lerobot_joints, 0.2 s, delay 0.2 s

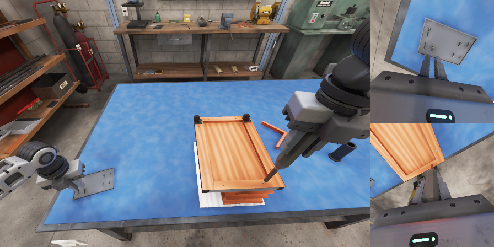R joints 80 65 -60 135 -78 108 -97, 300 -232 1110, 1 0 -100, -21 -98 0, 29. L joints -1 58 -17 102 55 -82 -138, 341 394 819, 0 0 -100, 39 -92 0, 12. Torso joints 489. Base. Head 0 45. Camera 121 0 1364, 71 0 -71, 0 -100 0
{"right_j1.pos": 80.5, "right_j2.pos": 64.9, "right_j3.pos": -60.4, "right_j4.pos": 135.1, "right_j5.pos": -78.2, "right_j6.pos": 107.5, "right_j7.pos": -96.8, "right_grip.pos": 26, "left_j1.pos": -0.6, "left_j2.pos": 57.9, "left_j3.pos": -16.6, "left_j4.pos": 101.8, "left_j5.pos": 54.8, "left_j6.pos": -82.0, "left_j7.pos": -138.3, "left_grip.pos": 11, "t1.pos": 488.8, "forward.pos": 0.0, "left.pos": 0.0, "turn_left.pos": 0.0, "pan.pos": -0.1, "tilt.pos": 45.0}

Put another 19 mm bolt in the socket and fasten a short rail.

{"right_j1.pos": 80.2, "right_j2.pos": 64.3, "right_j3.pos": -60.8, "right_j4.pos": 134.3, "right_j5.pos": -78.2, "right_j6.pos": 107.7, "right_j7.pos": -97.0, "right_grip.pos": 0, "left_j1.pos": -0.6, "left_j2.pos": 57.9, "left_j3.pos": -16.6, "left_j4.pos": 101.8, "left_j5.pos": 54.8, "left_j6.pos": -82.1, "left_j7.pos": -138.3, "left_grip.pos": 11, "t1.pos": 488.6, "forward.pos": 0.0, "left.pos": 0.0, "turn_left.pos": 0.0, "pan.pos": -0.2, "tilt.pos": 45.0}
